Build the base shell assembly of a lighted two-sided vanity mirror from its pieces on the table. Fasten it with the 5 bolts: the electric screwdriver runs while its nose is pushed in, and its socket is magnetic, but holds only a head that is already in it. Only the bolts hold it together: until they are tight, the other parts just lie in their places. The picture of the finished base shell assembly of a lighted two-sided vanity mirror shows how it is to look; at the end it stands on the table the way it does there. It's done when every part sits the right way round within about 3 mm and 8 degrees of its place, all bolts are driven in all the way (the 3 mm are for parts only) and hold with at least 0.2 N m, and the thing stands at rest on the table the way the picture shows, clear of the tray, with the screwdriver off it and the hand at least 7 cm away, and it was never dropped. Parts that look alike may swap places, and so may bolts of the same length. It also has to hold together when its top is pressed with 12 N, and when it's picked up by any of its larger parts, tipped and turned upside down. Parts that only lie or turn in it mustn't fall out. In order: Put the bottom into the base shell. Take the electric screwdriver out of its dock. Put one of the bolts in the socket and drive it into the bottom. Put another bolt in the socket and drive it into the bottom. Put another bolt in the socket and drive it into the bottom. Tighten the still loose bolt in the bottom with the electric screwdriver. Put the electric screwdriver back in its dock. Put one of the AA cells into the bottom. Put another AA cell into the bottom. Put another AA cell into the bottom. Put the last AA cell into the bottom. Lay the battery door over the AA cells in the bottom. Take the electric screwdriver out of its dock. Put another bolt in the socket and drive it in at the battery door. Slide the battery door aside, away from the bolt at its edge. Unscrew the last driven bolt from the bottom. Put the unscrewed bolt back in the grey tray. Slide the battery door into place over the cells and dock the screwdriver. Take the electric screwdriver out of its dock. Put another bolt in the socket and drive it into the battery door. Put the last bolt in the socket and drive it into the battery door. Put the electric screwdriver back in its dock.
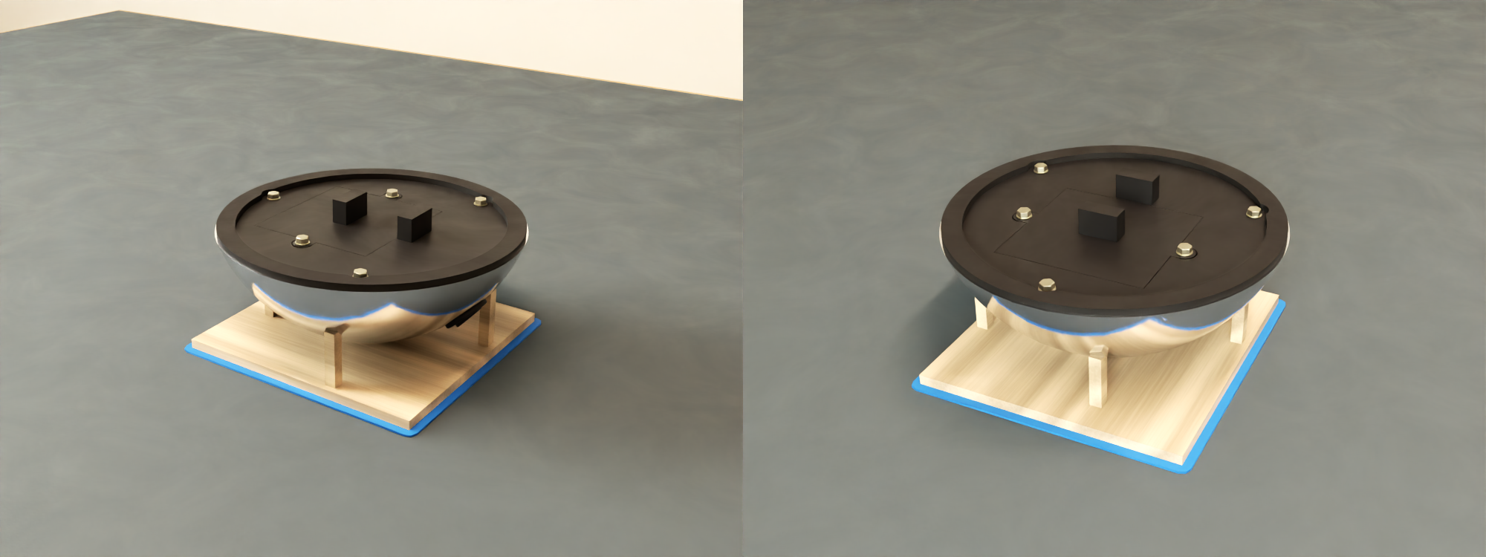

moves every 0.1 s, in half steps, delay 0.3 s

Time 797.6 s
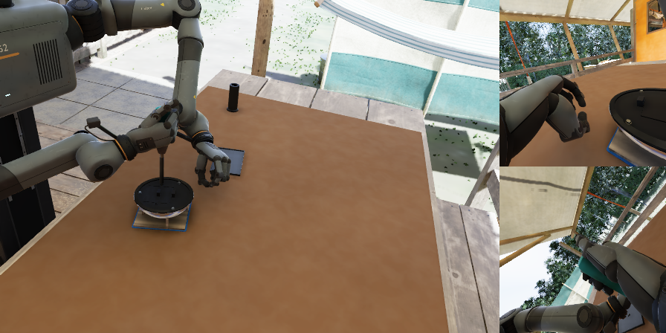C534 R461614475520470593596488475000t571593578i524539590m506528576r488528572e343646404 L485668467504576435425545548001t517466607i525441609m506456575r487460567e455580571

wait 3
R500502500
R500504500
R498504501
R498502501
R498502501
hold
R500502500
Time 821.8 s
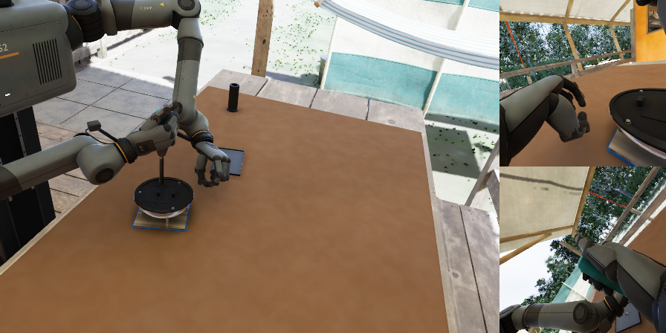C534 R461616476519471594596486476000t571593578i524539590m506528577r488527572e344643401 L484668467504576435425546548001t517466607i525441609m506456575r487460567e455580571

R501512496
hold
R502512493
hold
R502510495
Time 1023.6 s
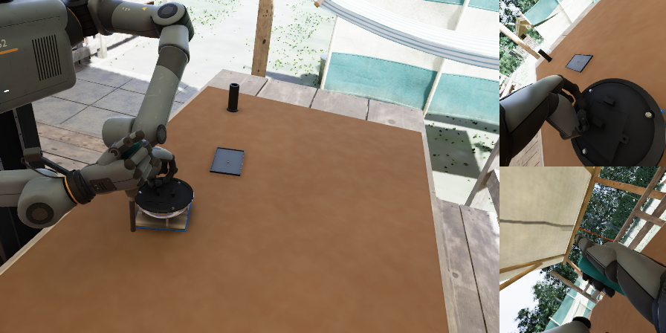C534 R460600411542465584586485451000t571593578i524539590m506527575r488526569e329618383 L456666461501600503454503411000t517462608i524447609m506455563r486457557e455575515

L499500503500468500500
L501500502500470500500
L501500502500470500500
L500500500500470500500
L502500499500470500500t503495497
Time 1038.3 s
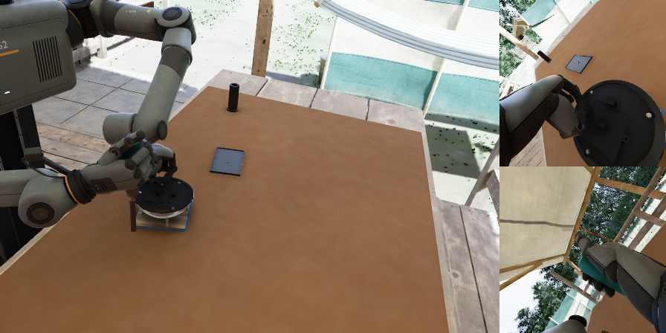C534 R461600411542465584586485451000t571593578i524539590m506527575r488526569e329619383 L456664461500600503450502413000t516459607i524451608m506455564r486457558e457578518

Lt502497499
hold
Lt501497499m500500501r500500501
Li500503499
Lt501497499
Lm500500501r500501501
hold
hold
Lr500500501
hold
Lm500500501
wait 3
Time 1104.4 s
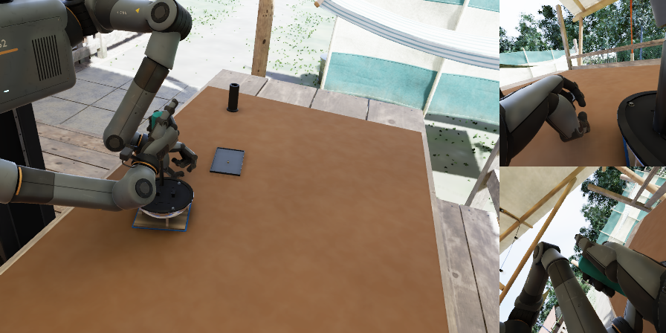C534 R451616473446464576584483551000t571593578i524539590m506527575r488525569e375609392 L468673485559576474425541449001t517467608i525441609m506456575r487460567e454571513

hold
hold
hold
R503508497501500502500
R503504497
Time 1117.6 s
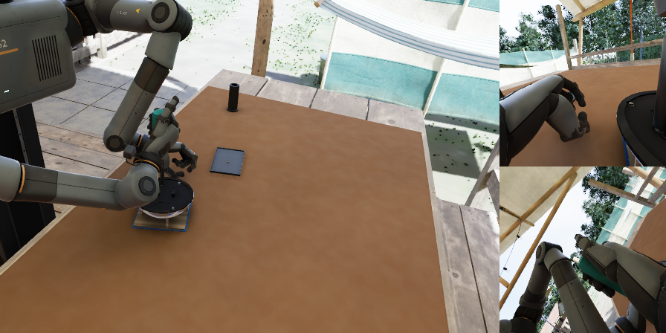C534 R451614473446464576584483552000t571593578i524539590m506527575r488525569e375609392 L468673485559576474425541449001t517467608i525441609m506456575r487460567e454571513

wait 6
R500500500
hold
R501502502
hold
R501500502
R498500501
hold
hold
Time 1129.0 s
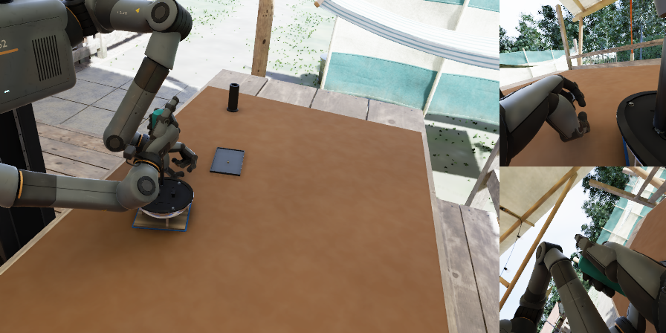C534 R451614473446464576584483552000t571593578i524539590m506527575r488525569e373614393 L468673485559576474425541449001t517467608i525441609m506456575r487460567e454571513

R502506499
hold
R501508502
hold
R502506499
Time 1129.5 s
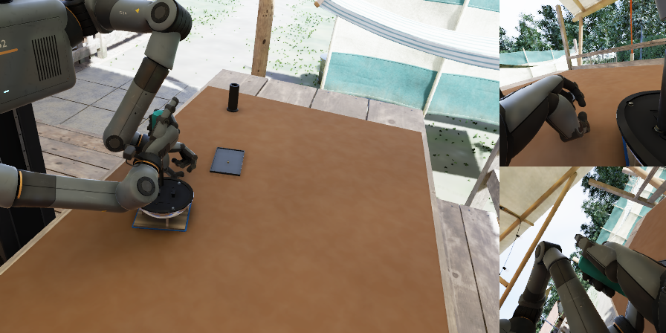C534 R451615473446464576584484552000t571593578i524539590m506527575r488525569e373614393 L468673485559576474425541449001t517467608i525441609m506456575r487460567e454571513

hold
R503508497
R503508497
hold
R501506497
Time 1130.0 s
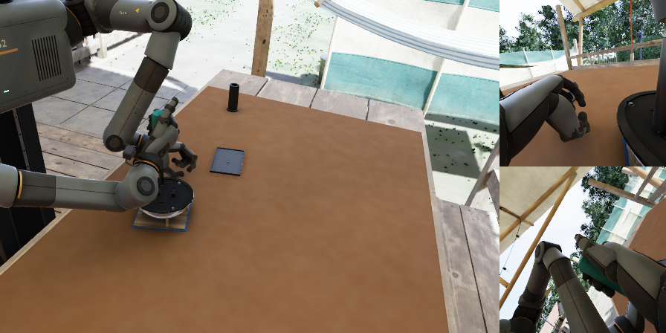C534 R451615473446464576584483552000t571593578i524539590m506527575r488525569e373614393 L468673485559576474425541449001t517467608i525441609m506456575r487460567e454571513

hold
R502508499
hold
hold
hold
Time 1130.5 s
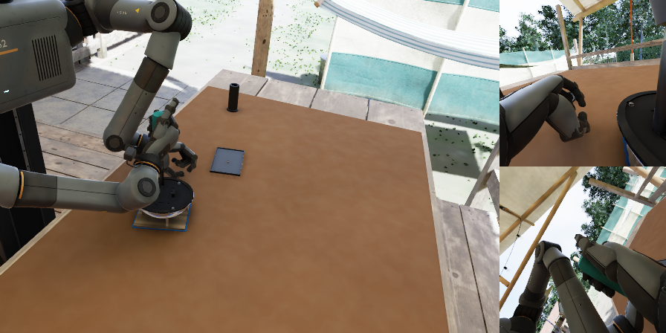C534 R451616473446464576584483552000t571593578i524539590m506527575r488525569e373614394 L468673485559576474425541449001t517467608i525441609m506456575r487460567e454571513

hold
hold
hold
Re493524509
hold
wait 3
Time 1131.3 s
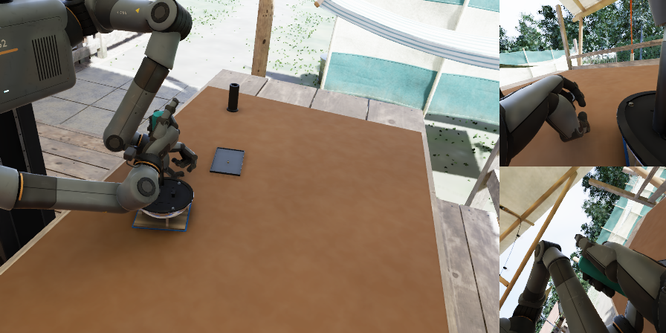C534 R451616474446464576584483552000t571593578i524539590m506527575r488525569e373616394 L468673485559576474425541449001t517467608i525441609m506456575r487460567e454571513

R501504497
R501500497
R501498497
R501498497
hold
hold
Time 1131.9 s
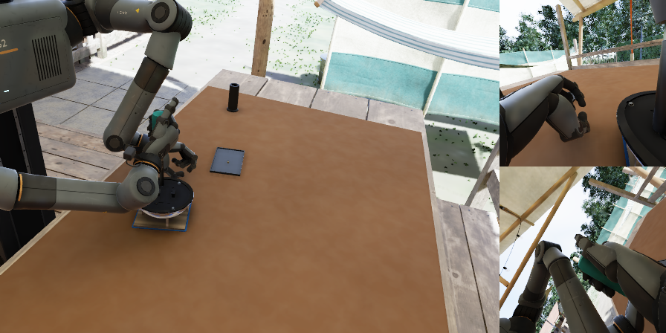C534 R451615473446464576584483552000t571593578i524539590m506527575r488525569e372617394 L468673485559576474425541449001t517467608i525441609m506456575r487460567e454571513

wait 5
R502500499
R502498499
hold
hold
hold
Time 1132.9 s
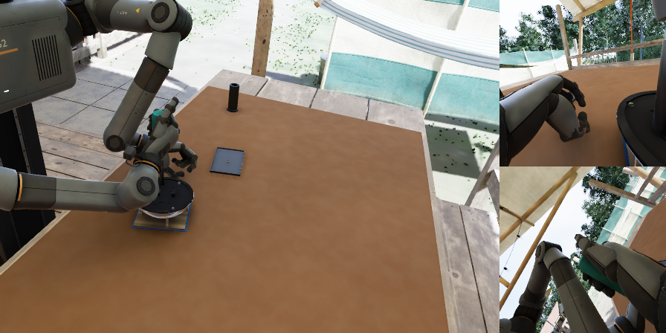C534 R451615473446464576584483552000t571593578i524539590m506527575r488525569e372617394 L468673485559576474425541449001t517467608i525441609m506456575r487460567e454571513

hold
hold
hold
hold
hold
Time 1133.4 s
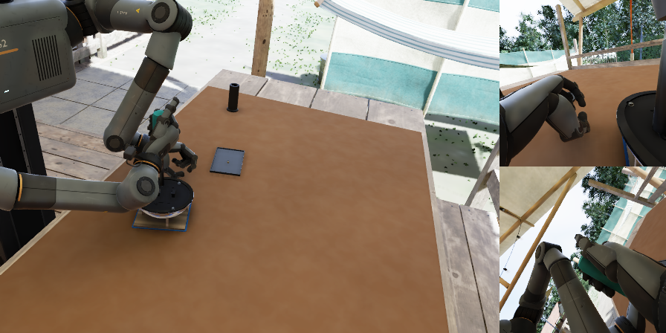C534 R451615473446463576584483552000t571593578i524539590m506527575r488525569e372617394 L468673485559576474425541449001t517467608i525441609m506456575r487460567e454571513

hold
hold
hold
hold
hold
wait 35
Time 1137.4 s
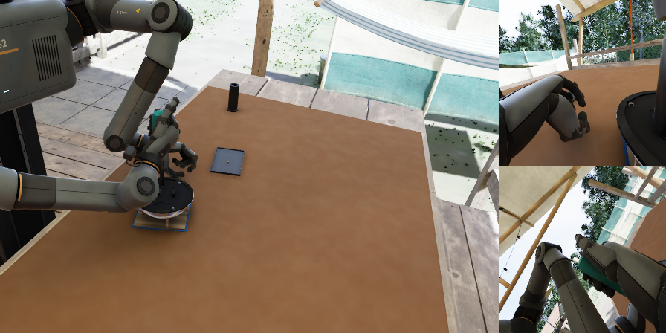C534 R451615473446463576584483552000t571593578i524539590m506527575r488525569e372617394 L468673485559576474425541449001t517467608i525441609m506456575r487460567e454571513

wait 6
L501492504498502505500
L501484508496502512500
L498480511494504519500
L493478511494506524500
L489476506490508527500
L485476501487510530500
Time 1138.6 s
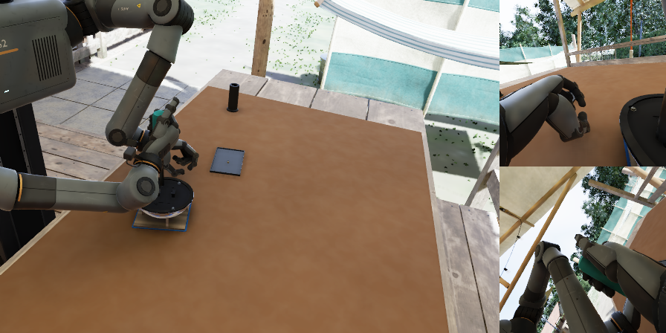C534 R451615473446463576584483552000t571593578i524539590m506527575r488525569e372617394 L468671486554579472422535449001t517467608i525441609m506456575r487460567e454568515

L483476495487512530500
L484476491485514531500
L485480486485516531500
L483482483483518529500e489472582
L484482480482518528500e493492600
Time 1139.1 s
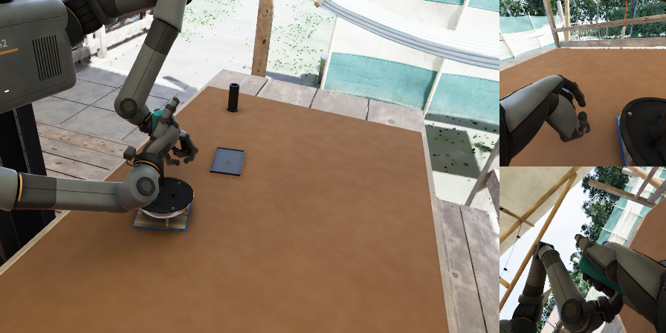C534 R451615473446463576584483552000t571593578i524539590m506527575r488525569e372617394 L464664486529586459411508454001t517467608i525441609m506456575r487460567e454553531

L487482481482518528500e494510608
L491482482480520526500e490514597
L495484480479520524500
L497486480478520523500
L501486478478520523500
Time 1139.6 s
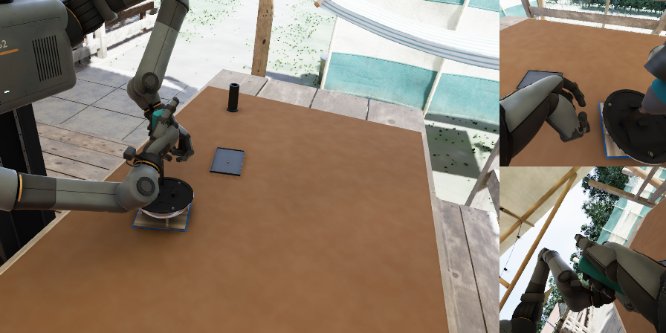C534 R451615473446463576584483551000t571593578i524539590m506527575r488525569e372617394 L459658480498582443407478471001t517467608i525441609m506456575r487460567e451548555

L503486480478522521500
L508486480477522519500
L509488484475520520500
L512488485474520518500
L515488488474520516500
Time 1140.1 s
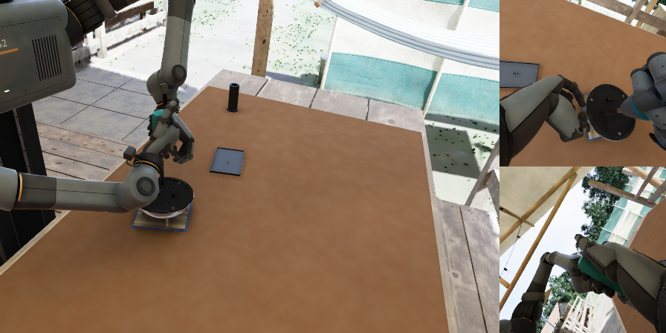C534 R451615473446463576584483552000t571593578i524539590m506527575r488525569e372617394 L457653475471565430411455496001t517467608i525441609m506456575r487460567e448548567

L518488491472522516500
L523488498471520515500
L525488506471518513500
L525488510470518511500
L525490510470518511500
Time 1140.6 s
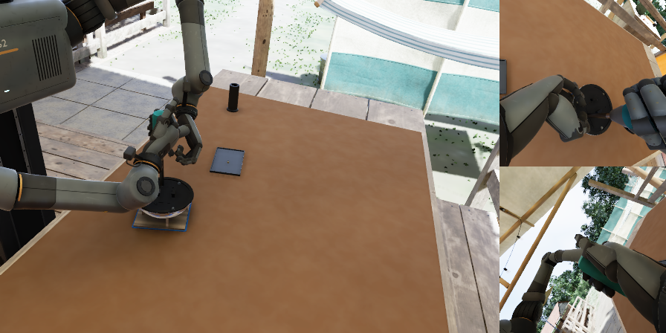C534 R451615473446463576584483552000t571593578i524539590m506527575r488525569e372617394 L461648472448541425420445525001t517467608i525441609m506456575r487460567e449550566

L522490509473514508500
L517492507475512507500
L511494502477510506500
L506496498480508505500
L502498495486506503500
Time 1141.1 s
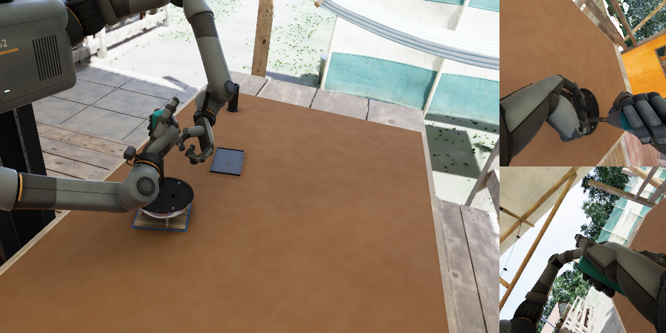C534 R451615473446463576584484552000t571593578i524539590m506527575r488525569e372617394 L467644475433514427432450553001t517467608i525441609m506456575r487460567e453563569

L501500496490504501500
L499500496
L499500498498500501500
hold
hold
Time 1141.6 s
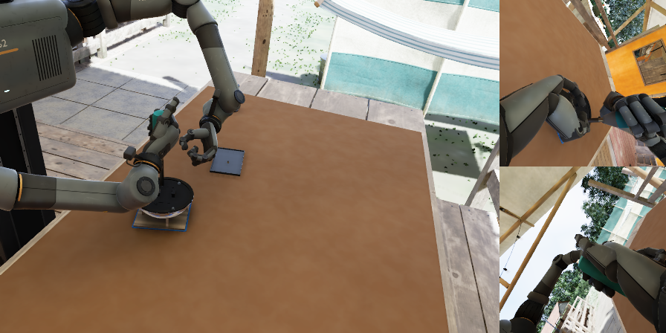C534 R451615473446463576584483552000t571593578i524539590m506527575r488525569e372617394 L468644475429504430436455562001t517467608i525441609m506456575r487460567e455568567

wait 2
Li500500501
Lt499504505i500494507
Lt499517513i502479515
Lt499531516i503464515
Lt501535510i503463507
Lt501529502i502478500
Li501490498
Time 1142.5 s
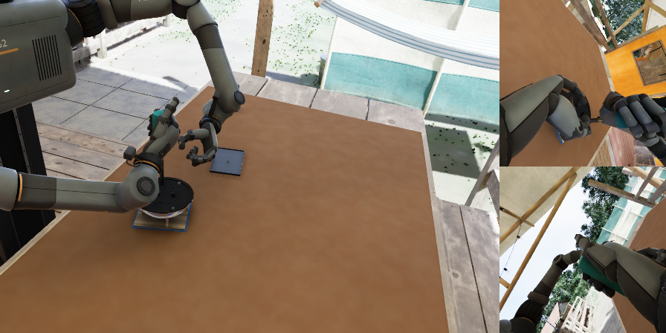C534 R451615473446463576584483552000t571593578i524539590m506527575r488525569e372617394 L468643475429503430436455563018t516477617i526427621m506456575r487460567e455569567

Lt500508498
hold
hold
hold
hold
hold
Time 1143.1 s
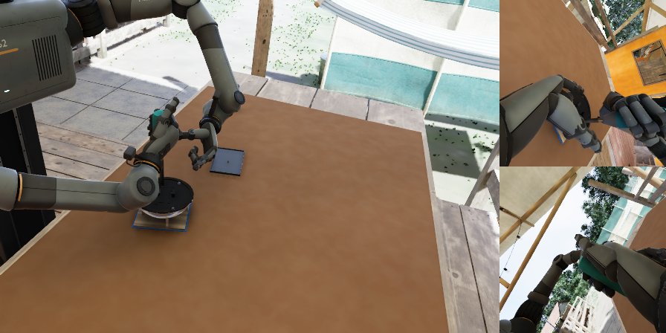C534 R451615473446463576584483552000t571593578i524539590m506527575r488525569e372617394 L468643475429503430436455563070t517512622i529395624m506456575r487460567e455569567

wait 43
L496498499t500497501i500503501
L489498493t500492501i499509501
L485498488498500501500t500489501i499512501
L482496485t500489501i499512500
L482498485t500488500i499511500
L485500488t500487500i499512500
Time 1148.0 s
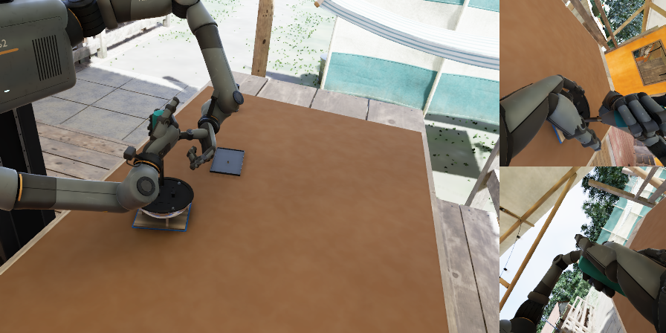C534 R451615473446463576584483552000t571593578i524539590m506527575r488525569e372617394 L466643474429503430436455563061t517507623i528402625m506456575r487460567e455569567

L488500490t500488500i499512500
L488500490t500488500i499511500
L485500488t500490500i499512500
L482498485t500492500i499511500
L481498483t500493500i500506500
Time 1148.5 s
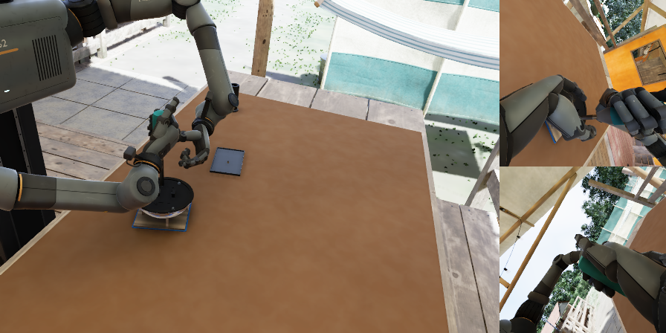C534 R451615473446463576584483552000t571593578i524539590m506527575r488525569e372617394 L463643470429502430436455563034t517489624i527421625m506456575r487460567e456569567

L481500483t500492500i500505500
L482500485500502500500t500497499i499507498r500500499
L488500491t501485496i498519494m500500497r500500497
L494500494t503474491i498528488
L494500496t503472490i498525488m500500497r500500497
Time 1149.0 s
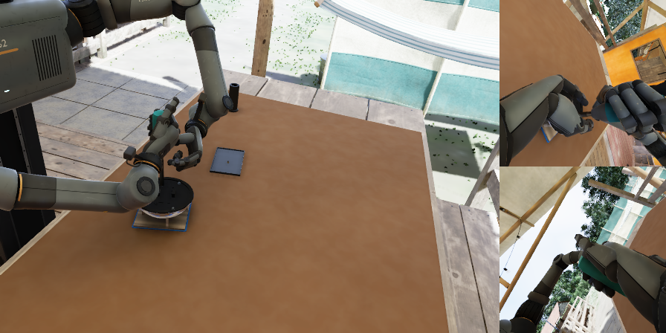C534 R451615473446463576584483552000t571593578i524539590m506527575r488525569e372617394 L458643466429502430437455563015t517476624i525433625m506456575r487460567e456569566

L492498496t499511503i501487504m500501500r500500499
L490498497t499515505i502483505m500500503r500500503
L490498495t499517505i502481505
L494500496t499510503i501491502
Lt500501500i500501500
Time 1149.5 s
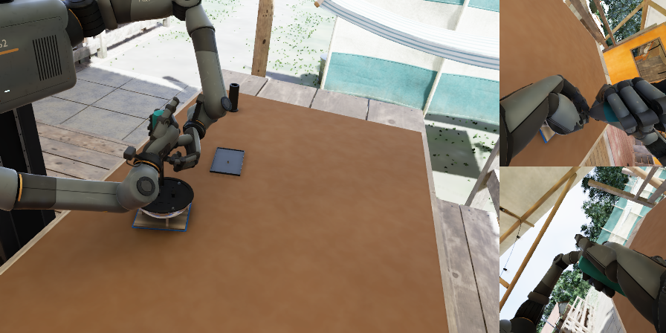C534 R451615473446463576584484551000t571593578i524539590m506527575r488525569e372617394 L457643465428503430437455563000t518464621i524445622m506457572r487460563e456570565

Lt500497499
Lt500496499
Li500502500
hold
Lt500499500
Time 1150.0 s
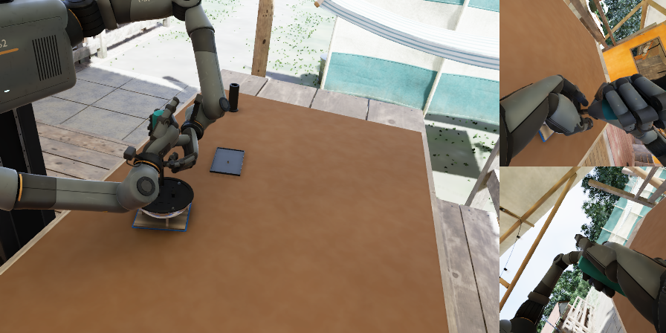C534 R451615473446463576584483552000t571593578i524539590m506527575r488525569e372617394 L456643464428503431437455564012t517474624i525434625m506456575r487459567e456570565

hold
L501500497
hold
hold
L500500500
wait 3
Lt500497500i500504500
Lt500495500i499506500
Lt500495500i499506500
Lt500495500i499507500
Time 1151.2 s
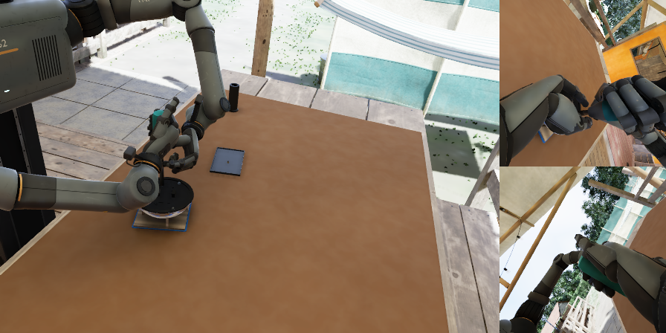C534 R451615473446463576584483552000t571593578i524539590m506527575r488525569e372617394 L456643464428503431437455564010t517473624i525435625m506456575r487459567e457570564

Lt500495500i499507500
Lt500495500i499507500
Lt501498500i500504499
R500500500499500498500 Lt501495498i499507497m500500499r500500499
Lt502490497i499510496m500500497r500500497
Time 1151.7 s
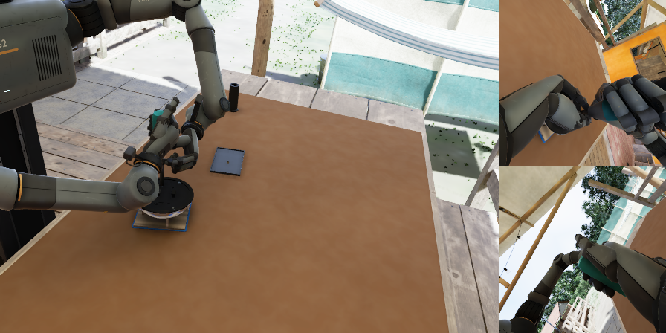C534 R451615473446463576584483552000t571593578i524539590m506527575r488525569e372617394 L456643464428503431437455564001t516467624i524443626m506456575r487459567e456570564

Li499511495
Lt502489497i499511496m500500497r500500497
Lt502490497m500500497r500500497
Lm500500497r500500497
Lm500500497r500500497
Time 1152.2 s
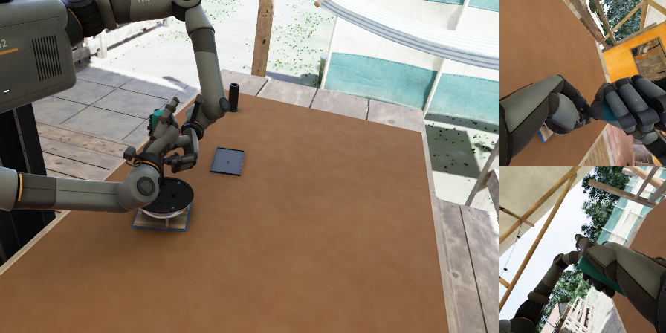C534 R451615473446463576584483551000t571593578i524539590m506527575r488525569e372617394 L456643464428503431437455564000t516466624i524445625m506456572r487459564e457570564

Lm500500497r500500497
Lm500500497
Lm500500497r500499497
Lm500500497
hold
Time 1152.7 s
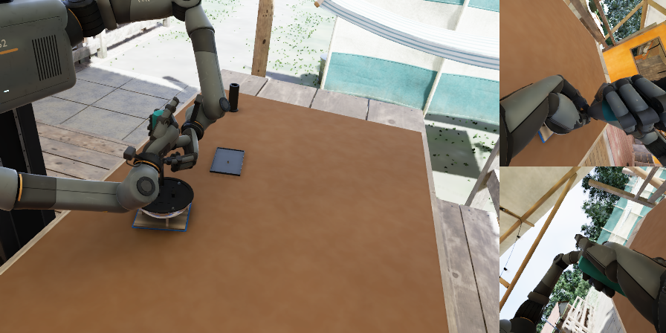C534 R451615473446463576584483552000t571593578i524539590m506527575r488525569e372617394 L456643464428503431437455564000t516465623i524445626m506456568r487459560e457570564

Lm500499498r500499499
hold
hold
Lr500499500
hold
hold
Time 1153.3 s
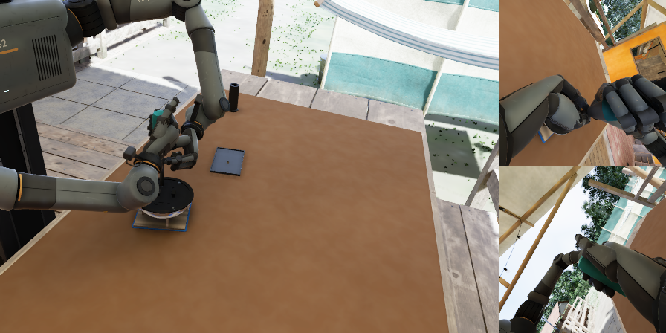C534 R451615473446463576584483552000t571593578i524539590m506527575r488525569e372617394 L456643464428503431437455564000t516465624i524445626m506455563r486457556e457570564

hold
hold
hold
hold
hold
hold
Lt503490497
hold
hold
Li499512495
hold
hold
Li499511496
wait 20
R499498498 Lt502491498i499511496
Lt501496499i500505498
Lt500501500i500499500
hold
Lt500501500i500498500
Lt500502500i500498500
Lt500503500i500497500
hold
Lt501500500i501497500m500501505r500502504
Lt501498500i500498499m500500506r500501505
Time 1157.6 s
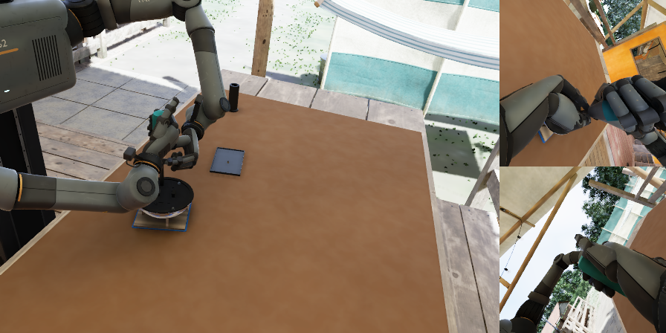C534 R451615473446463576584483551000t571593578i524539590m506527575r488525569e372617394 L456643464428503431437455564002t516468624i524443626m506455563r486457556e456570564

Li500499499m500500506r500501505
L500500500m500500506r500501505
L501500502r500501504
Lm500501503
hold
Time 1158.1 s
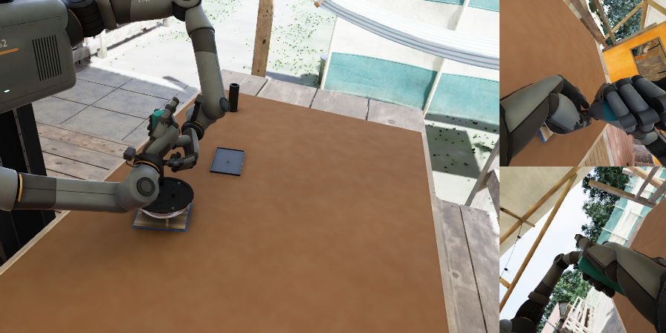C534 R451615473446463576584483551000t571593578i524539590m506527575r488525569e372617394 L456643464428503431437455564004t516469624i525439625m506455569r487458561e456570564

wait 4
Lt501497500i500502500m500500502r500501502
Lt501494500i500504500
Li500504500
Lt500500499i499505500
Lt500498499i500502500
Lt501493498i500504498m500500499r500500499
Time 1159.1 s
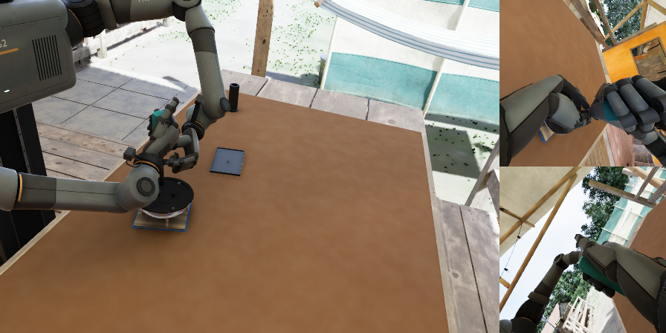C534 R451615473446463576584483551000t571593578i524539590m506527575r488525569e372617394 L456643464428503431437455564000t517466624i524442625m506457575r487460567e456570564

L500500500t501488497i499507497m500500497r500500497
Lt502486496i499509496
Lm500500497r500500497
Lm500500497r500500497
Lm500500497r500500497
Lm500500497r500500497
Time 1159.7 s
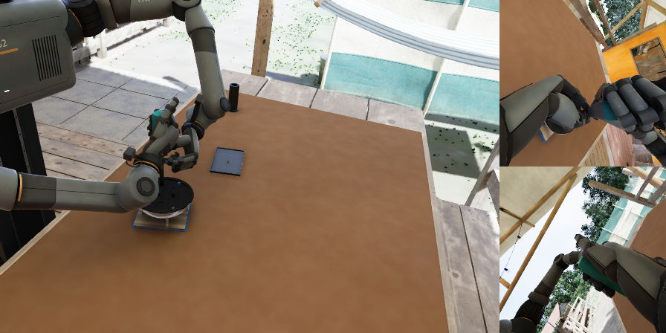C534 R451615473446463576584483551000t571593578i524539590m506527575r488525569e372617394 L456643464428502431437455564000t516464624i524445624m506456572r487460564e456570564

Lm500500497r500500497
Lm500500497
Lt503487496m500500497r500499498
Lt504480493i499515493m500500497
Lt504476491i498519491m500499498r500499499
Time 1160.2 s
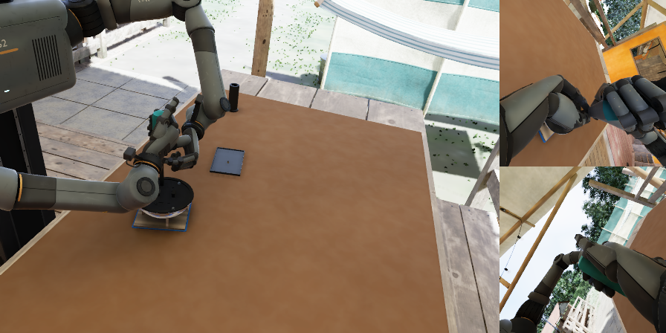C534 R451615473446463576584483551000t571593578i524539590m506527575r488525569e372617394 L456643464428503431437455564000t516464624i524445624m506456568r487460559e456570564

Lm500499498r500499499
Lr500499499
R500500500 Lt505477491r500499499
Lr500499499
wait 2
Lt506477491
hold
Lt507468485i498526485
Lt508465482i498529482
Lt508465482
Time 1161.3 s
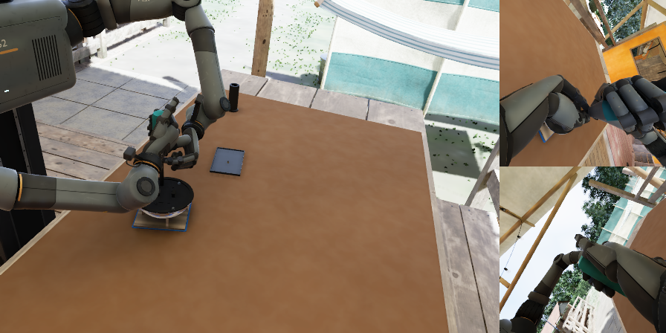C534 R451615473446463576584483552000t571593578i524539590m506527575r488525569e372617394 L456643464428502431437455564000t514462623i524446624m506455564r486457556e456570564

Lt508465482i498529482
hold
hold
Lt510468484i498529482
Lt507475487i498524485
Lt508474486i498525484
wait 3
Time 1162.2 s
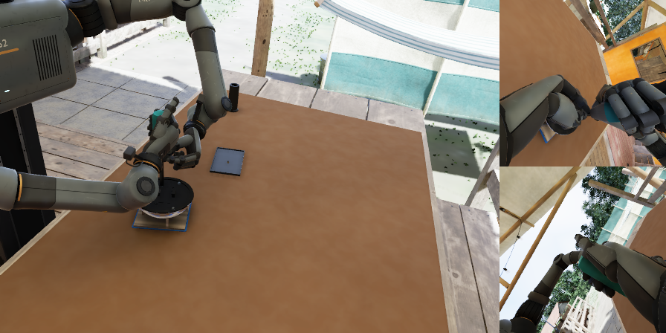C534 R451615473446463576584483551000t571593578i524539590m506527575r488525569e372617394 L457643465428503430437455563000t513455621i524450622m506455564r486457556e456570565

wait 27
R500498500 Li498524485
Lt506484492i499515491m500500503r500501502
Lt504501500i500500499m500500506r500502506
Lt503512503i501490503m500501510r500501507
Lt504514503i501488503r500500507
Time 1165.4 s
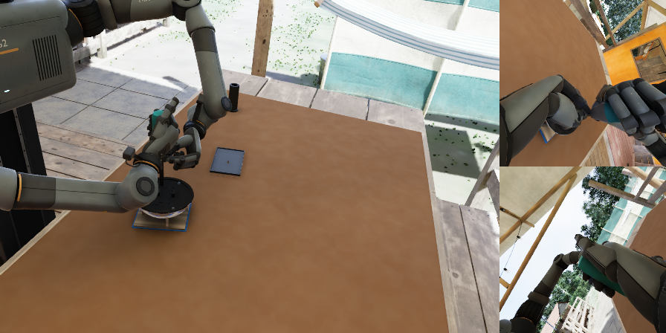C534 R451615473447463576584483551000t571593578i524539590m506527575r488525569e372617394 L457643465428503430437455563000t513455621i524450622m506455564r486457556e456570565

Lt504515503i501488503m500500505r500501505
Lt503512503i500496501r500501503
Lt502506501
Lt501502501i500501500
L497498499t500498500
